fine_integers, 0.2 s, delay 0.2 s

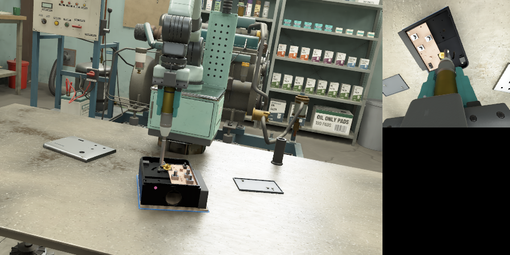R 457 30 244, 0 1 -100, 13 -99 -1, 34. Camera 1536 284 501, -95 -16 -26, -20 97 14
45722,3010,24359,-31270,-2048,47,3360

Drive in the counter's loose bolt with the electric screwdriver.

45869,2618,24159,-31292,-1955,49,61
